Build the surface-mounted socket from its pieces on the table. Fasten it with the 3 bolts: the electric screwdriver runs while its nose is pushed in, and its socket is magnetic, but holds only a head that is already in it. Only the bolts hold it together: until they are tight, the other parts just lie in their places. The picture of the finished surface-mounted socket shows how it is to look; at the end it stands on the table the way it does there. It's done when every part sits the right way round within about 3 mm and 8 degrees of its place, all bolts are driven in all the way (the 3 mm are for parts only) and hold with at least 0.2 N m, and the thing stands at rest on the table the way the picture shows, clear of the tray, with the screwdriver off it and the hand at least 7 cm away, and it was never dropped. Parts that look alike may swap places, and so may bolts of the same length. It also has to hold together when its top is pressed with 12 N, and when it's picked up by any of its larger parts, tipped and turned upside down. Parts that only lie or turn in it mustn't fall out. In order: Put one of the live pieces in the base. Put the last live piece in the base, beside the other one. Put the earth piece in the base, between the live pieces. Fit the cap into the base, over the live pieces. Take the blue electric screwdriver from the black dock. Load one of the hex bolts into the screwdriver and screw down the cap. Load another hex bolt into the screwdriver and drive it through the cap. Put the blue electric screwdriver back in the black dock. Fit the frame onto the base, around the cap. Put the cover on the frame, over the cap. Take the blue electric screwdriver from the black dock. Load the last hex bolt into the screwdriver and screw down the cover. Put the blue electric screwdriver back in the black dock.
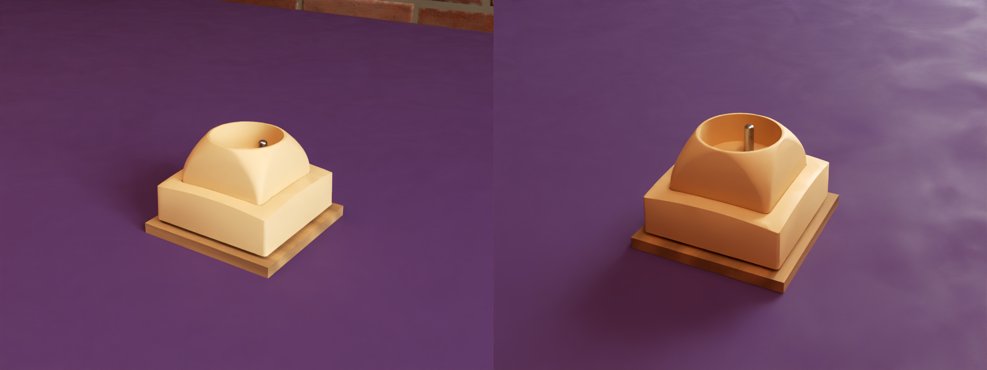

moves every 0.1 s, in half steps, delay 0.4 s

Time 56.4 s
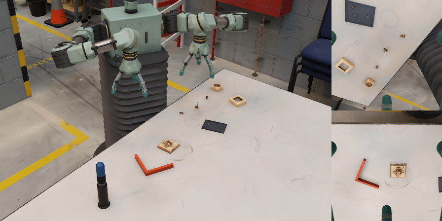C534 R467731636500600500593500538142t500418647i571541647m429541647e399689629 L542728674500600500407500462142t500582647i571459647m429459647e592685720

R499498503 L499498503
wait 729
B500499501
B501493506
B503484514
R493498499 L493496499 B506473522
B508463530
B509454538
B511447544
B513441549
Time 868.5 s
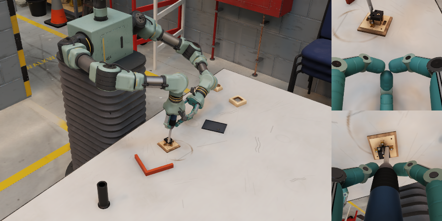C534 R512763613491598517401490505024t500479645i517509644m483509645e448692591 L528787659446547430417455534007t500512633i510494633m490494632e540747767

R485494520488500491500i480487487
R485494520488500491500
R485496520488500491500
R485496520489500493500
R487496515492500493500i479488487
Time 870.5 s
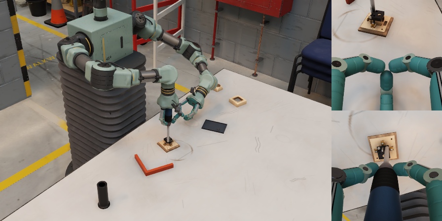C534 R508763619502600502400502506024t500479645i517509644m483509645e444690589 L528787659446547430417455534007t500512633i510494633m490494632e540747767

hold
hold
hold
hold
hold
hold
hold
hold
hold
hold
hold
hold
hold
hold
hold
hold
hold
hold
hold
hold
hold
hold
hold
hold
hold
hold
hold
hold
hold
hold
hold
hold
hold
hold
hold
hold
hold
hold
hold
hold
hold
hold
hold
hold
hold
hold
R497498500
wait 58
R498500501
R497508502
R497510502
R496510501m522484485
R497508500
hold
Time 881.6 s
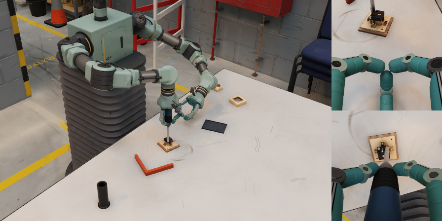C534 R508763619502600502400502506024t500479645i517509644m483509645e444690589 L528787659446547430417455534007t500512633i510494633m490494632e540747767

hold
hold
hold
hold
R496506501
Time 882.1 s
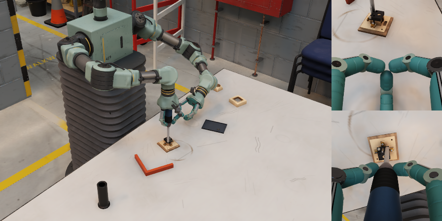C534 R508764619502600502400502506024t500479645i517509644m483509645e444691589 L528787659446547430417456534007t500512633i510494633m490494632e540747767

hold
R496508501
hold
hold
hold
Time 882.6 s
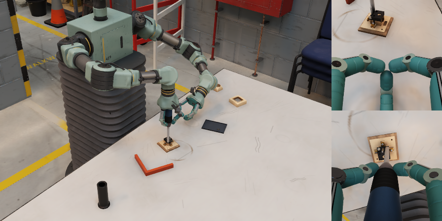C534 R508764619502600502400502506024t500479645i517509644m483509645e444691589 L528787659446547430417456534007t500512633i510494633m490494632e540747767

hold
hold
R497506500
hold
hold
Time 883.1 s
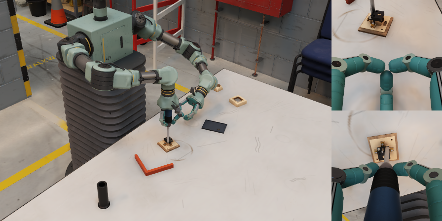C534 R508764619502600502400502506024t500479645i517509644m483509645e444691589 L528787659446547430417456534007t500512633i510494633m490494632e540747767

R496508501
hold
hold
R497502500
R497496500
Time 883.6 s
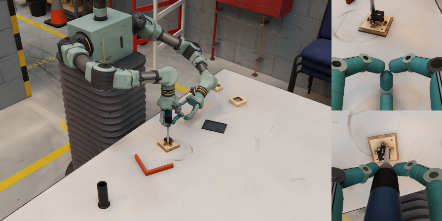C534 R508764619502600502400502506024t500479645i517509644m483509645e444691589 L528787659446547430417456534007t500512633i510494633m490494632e540747767

R497494500
hold
hold
R496498501500500500500
hold
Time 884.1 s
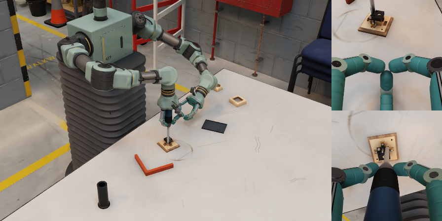C534 R508764619502600502400502506024t500479645i517509644m483509645e444691589 L528787659446547430417456534007t500512633i510494633m490494632e540747767

hold
hold
hold
hold
hold
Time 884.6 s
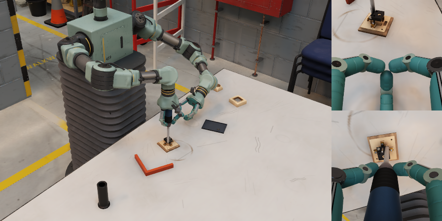C534 R508764619502600502400502506024t500479645i517509644m483509645e444691589 L528787659446547430417456534007t500512633i510494633m490494632e540747767

hold
hold
hold
hold
hold
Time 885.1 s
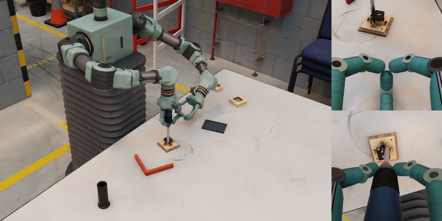C534 R508764619502600502400502506024t500479645i517509644m483509645e444691589 L528787659446547430417455534007t500512633i510494633m490494632e540747767

hold
hold
hold
hold
hold
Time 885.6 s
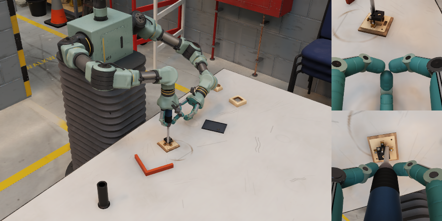C534 R508764619502600502400502506024t500479645i517509644m483509645e444691589 L528787659446547430417455534007t500512633i510494633m490494632e540747767

hold
hold
hold
hold
hold
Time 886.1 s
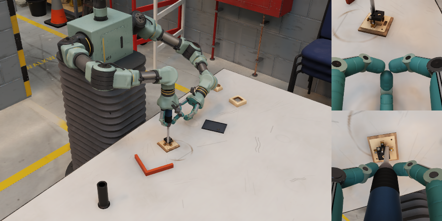C534 R508764619502600502400502506024t500479645i517509644m483509645e444691589 L528787659446547430417455534007t500512633i510494633m490494632e540747767

hold
hold
hold
hold
hold
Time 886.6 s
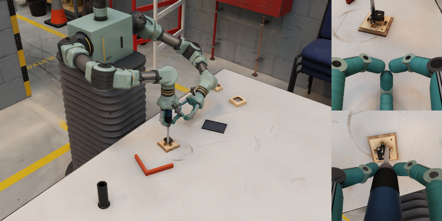C534 R508764619502600502400502506024t500479645i517509644m483509645e444691589 L528787659446547430417455534007t500512633i510494633m490494632e540747767

hold
hold
hold
hold
hold
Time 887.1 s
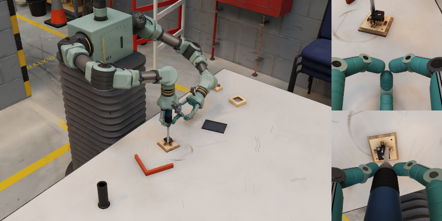C534 R508764619502600502400502506024t500479645i517509644m483509645e444691589 L528787659446547430417455534007t500512633i510494633m490494632e540747767

hold
hold
hold
hold
hold
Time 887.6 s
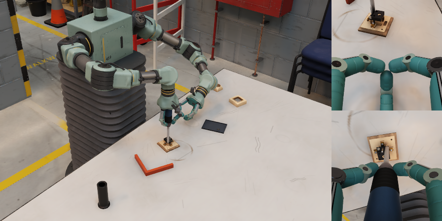C534 R508764619502600502400502506024t500479645i517509644m483509645e444691589 L528787659446547430417455534007t500512633i510494633m490494632e540747767

hold
hold
hold
hold
hold
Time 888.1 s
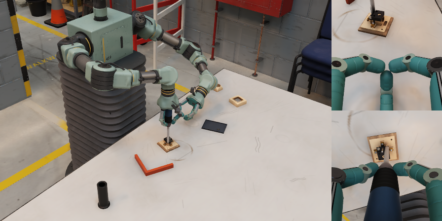C534 R508764619502600502400502506024t500479645i517509644m483509645e444691589 L528787659446547430417455534007t500512633i510494633m490494632e540747767

hold
hold
hold
hold
hold
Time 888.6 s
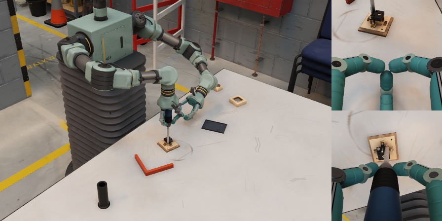C534 R508764619502600502400502506024t500479645i517509644m483509645e444691589 L528787659446547430417455534007t500512633i510494633m490494632e540747767

hold
hold
hold
hold
hold
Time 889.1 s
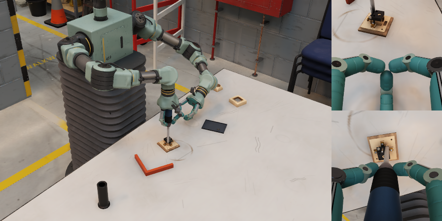C534 R508764619502600502400502506024t500479645i517509644m483509645e444691589 L528787659446547430417455534007t500512633i510494633m490494632e540747767

hold
hold
hold
R497502500
R497510500
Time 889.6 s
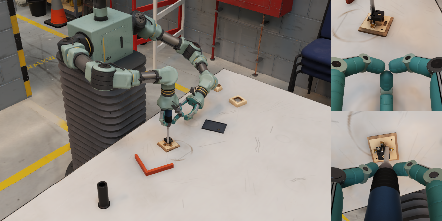C534 R508764619502600502400502506024t500479645i517509644m483509645e444691589 L528787659446547430417455534007t500512633i510494633m490494632e540747767

R498518501
R498518501
R497510500
R496498501
R496492501
